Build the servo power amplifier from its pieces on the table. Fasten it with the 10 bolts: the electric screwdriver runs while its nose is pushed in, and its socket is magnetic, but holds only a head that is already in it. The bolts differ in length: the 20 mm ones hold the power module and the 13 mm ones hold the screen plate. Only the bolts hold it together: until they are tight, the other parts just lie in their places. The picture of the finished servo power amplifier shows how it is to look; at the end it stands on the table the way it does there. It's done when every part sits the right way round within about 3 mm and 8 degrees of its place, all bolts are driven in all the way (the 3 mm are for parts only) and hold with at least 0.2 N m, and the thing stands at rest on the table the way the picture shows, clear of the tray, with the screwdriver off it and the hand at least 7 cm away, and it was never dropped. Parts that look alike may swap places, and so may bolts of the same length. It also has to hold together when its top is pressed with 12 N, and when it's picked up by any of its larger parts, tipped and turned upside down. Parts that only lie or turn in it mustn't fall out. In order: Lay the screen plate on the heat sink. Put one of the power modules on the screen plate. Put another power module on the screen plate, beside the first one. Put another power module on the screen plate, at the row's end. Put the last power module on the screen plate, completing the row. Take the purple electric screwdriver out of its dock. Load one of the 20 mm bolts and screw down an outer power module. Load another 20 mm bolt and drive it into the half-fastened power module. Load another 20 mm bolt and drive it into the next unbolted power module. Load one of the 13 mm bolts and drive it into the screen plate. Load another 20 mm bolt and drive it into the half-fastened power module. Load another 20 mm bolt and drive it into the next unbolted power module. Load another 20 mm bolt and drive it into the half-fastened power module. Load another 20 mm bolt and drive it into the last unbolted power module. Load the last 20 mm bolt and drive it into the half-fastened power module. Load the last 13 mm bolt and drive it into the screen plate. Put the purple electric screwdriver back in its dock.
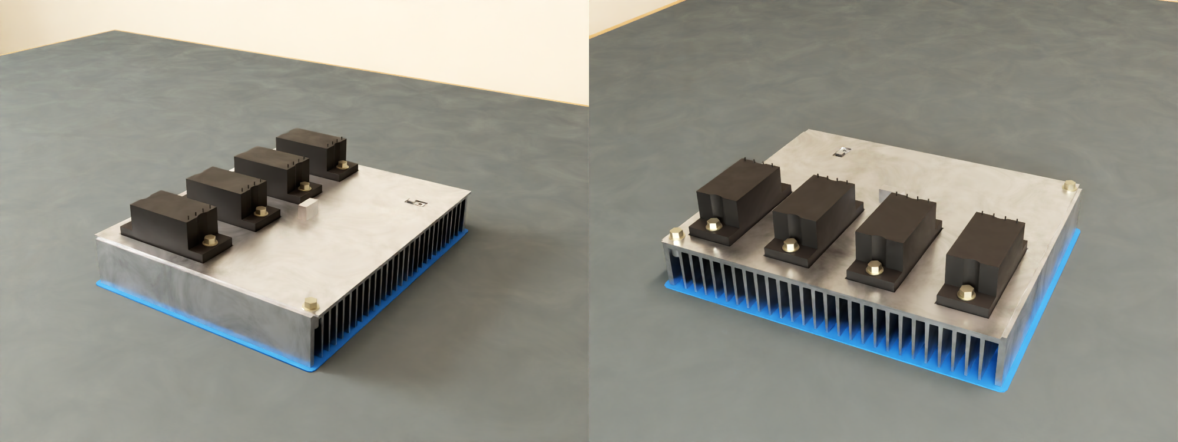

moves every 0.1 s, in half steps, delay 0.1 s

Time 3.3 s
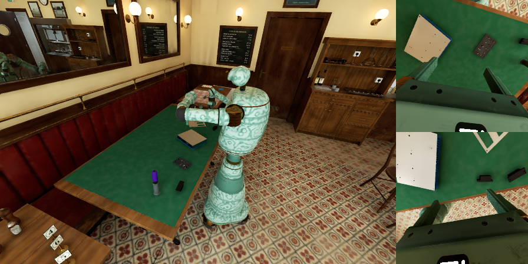C531 R536683656500600501534499594110e601658649 L486665561500600500465500406110e476613489

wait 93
R500500503501500499500
R502502510504502498500
R505504518510504498500
R506506528515506495500 L501498499
R508508538521506492500
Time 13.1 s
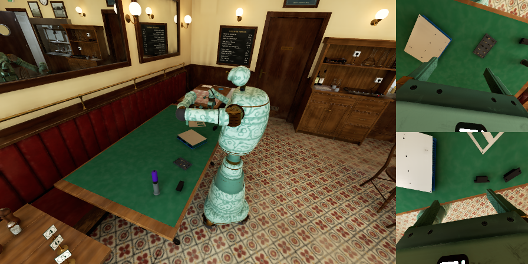C531 R536684659502600506536494593110e601658649 L486665561500600500465500406110e476613489

R511508546525506491500
R514506558528508491500
R519502567535510489500
R523498574541510486500e502494504
R526490580545510485500
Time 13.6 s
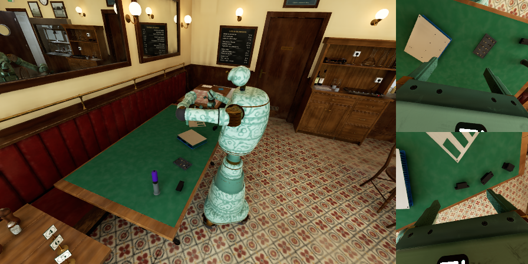C531 R540686674513594532541466584110e602656651 L486665561500600500465500406110e476613489

R531480584549510483500
R535470588555508480500e505488510
R535458588560508477500
R536442587566506477500e505486510
R535424582569504474500
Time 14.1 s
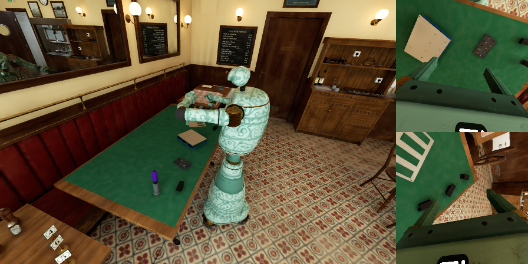C531 R549678698532563571537423552110e603652653 L486665561500600500465500406110e476613489

R530410570573502470500e506484508
R523396557577498468500
R514388541581496467500
R505380521584494464500
R491378497584490461500e509478511
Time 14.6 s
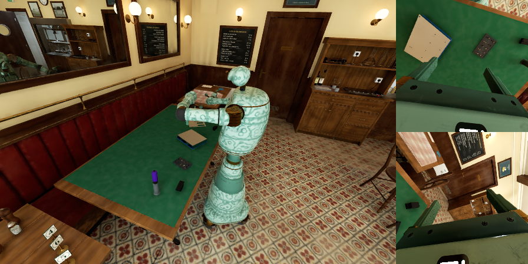C531 R555651714540491591510402486110e605648656 L486665561500600500465500406110e476613489

R477384472587488458500
R465394447589484455500e509476511
R454410424589480452500
R443432403589478452500e509472511
R439458384589474452500
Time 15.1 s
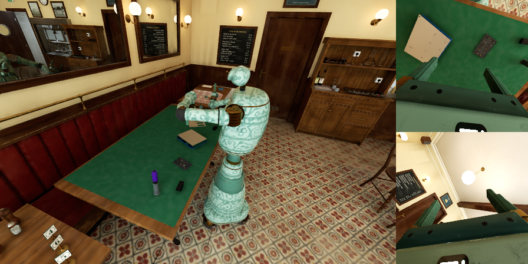C531 R546623701507416555484445418110e607642658 L486665561500600500465500406110e476613489

R438482370591472454500e503476511
R442510360591470456500
R449530356591468462500e493480510
R459548357590468466500
R471562365590468472500e485478510
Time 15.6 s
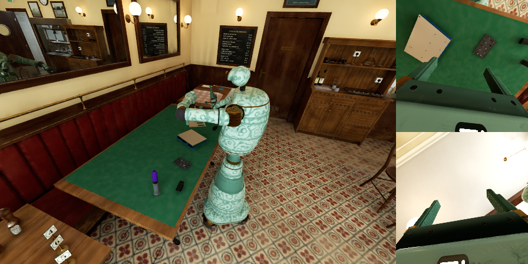C531 R531624665467410471505529404110e608636661 L486665561500600500465500406110e476613489

R482576379591468476500
R490588400590470480500e480480509
R496598425589474485500
R501604452589476488500e478476509
R505608477587478489500
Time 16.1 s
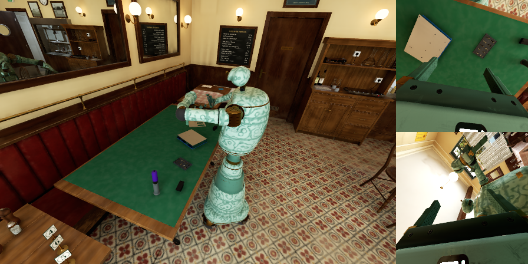C531 R527647638471470409536585460110e603632663 L486665561500600500465500406110e476613489

R507606504586480490500
R508602529583482493500e483476506
R507592554580486493500
R509580572576488495500
R508568585573488495500
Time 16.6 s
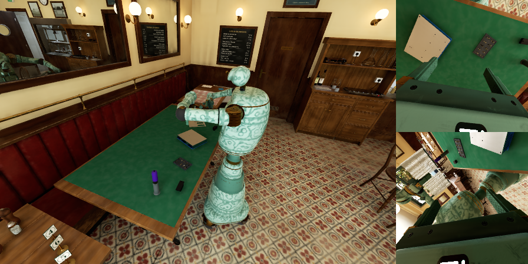C531 R529675645487545412543583536110e598626665 L486665561500600500465500406110e476613489

R506554593569490497500e489474506
R504538597564490497500
R504524600561492497500
R503514599555494497500
R504504595549494497500
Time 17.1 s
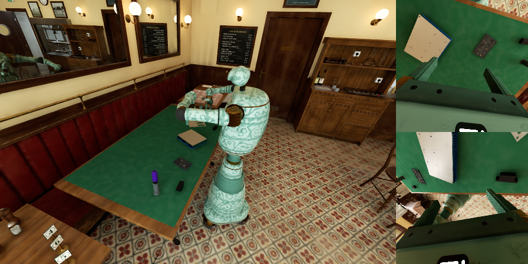C531 R530687671496588453540545580110e595620666 L486665561500600500465500406110e476613489

R504496586545494499500
R502492576540494499500e499482501
R500488566535496498500
R502486557530496498500
R501488545523496499500
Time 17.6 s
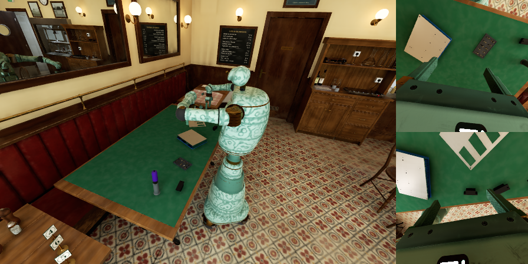C531 R531686693499599489536511593110e594616667 L486665561500600500465500406110e476613489

R501488534517498500500
R502492521511500500500
R502496510506500500500
hold
hold
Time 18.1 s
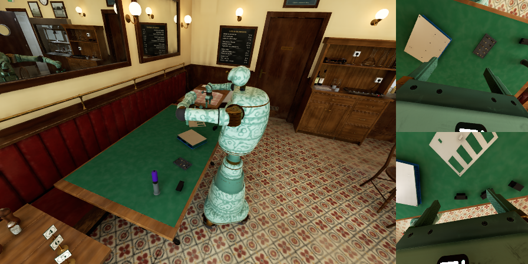C531 R531684700500600500535500594110e594615667 L486665561500600500465500406110e476613489

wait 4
R500508500 L500508500e497488500
R500522500e500528500 L500522500e496484502
R500536500e501544501 L500536500e493494502
R500546500e503556503 L500546500e492508503
R501556499e503566503 L501556499
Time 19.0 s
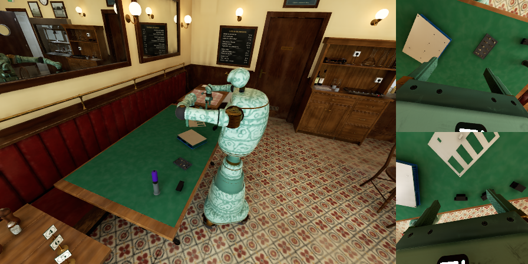C531 R531689700500600500535500594110e594621667 L486670561499600500465500406110e475611490

R501560499e503570506 L500560500e487530505
R500562500e502572507 L500562500e487526507
R500560500e503568508 L500558500e486530506
R501554499e505562510 L501554499e486530506
R501544499e506552511 L501544499e486522506
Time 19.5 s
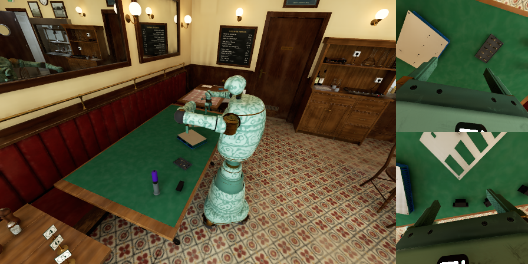C531 R531705700500600500535500594110e594640667 L486687561500600500465500406110e473620491

R500532500e506540511 L501532499e489510506
R500518500e505526510 L501516499
R500504497 Le499488504
R501496499
hold
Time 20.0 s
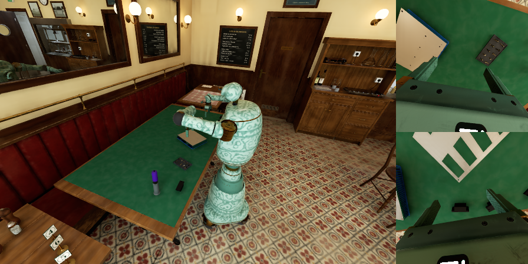C531 R531713700500600500535500594110e596649668 L486695561500600500465500406110e471622492

hold
hold
hold
hold
hold
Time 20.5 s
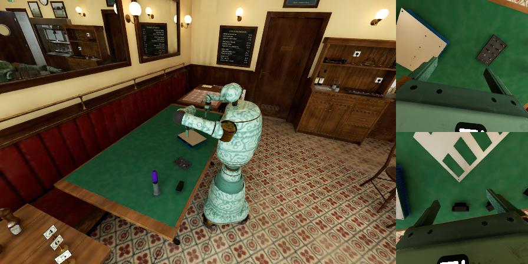C531 R531713700500600500535500594110e596649668 L486694561500600500465500406110e472621492

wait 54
R501496499
R501494499
R503486500
R503478500
R500474500
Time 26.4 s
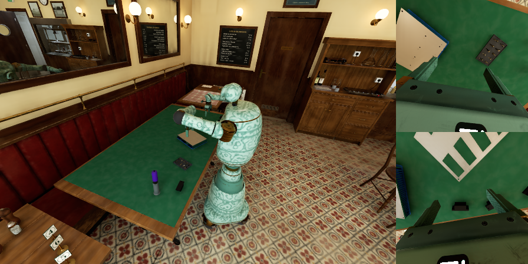C531 R532711700500600500535500594110e596649668 L486695561500600500465500406110e472621492

R499476499
R499480499
R501486499
hold
hold
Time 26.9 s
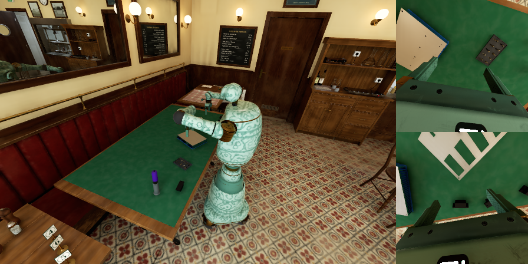C531 R531706700500600500535500594110e596647668 L486695561500600500465500406110e472621492

R500498500
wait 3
B500496499
B500489497
B501482495
B501475493
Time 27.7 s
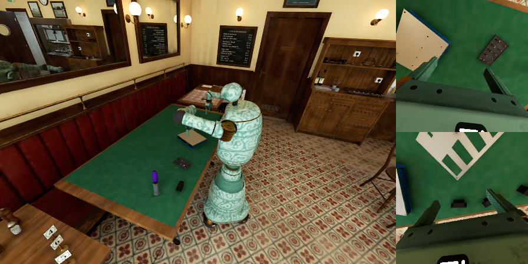C531 R533705703500600501535500594110e597647671 L487695564500600500464500407110e472621495

B501467491
B502461489
B502457488
B501452487
B501450486
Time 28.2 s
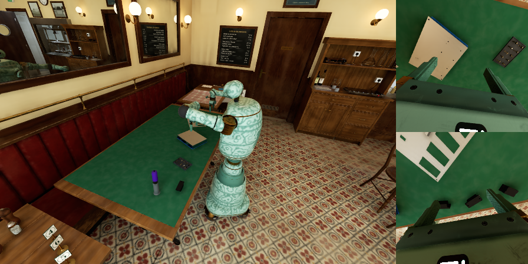C531 R547705725500600500539500592110e609647688 L495695588500600500461500408110e477621517

B502449486
B502449486
B502451487
B502454488
B501458488
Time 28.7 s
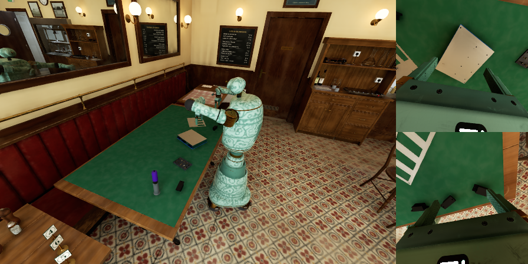C531 R566706752500600500544500590110e626647712 L507695618500600500456500410110e486621548

B501463489
B501469492
B501476494
B501484496
B500492498
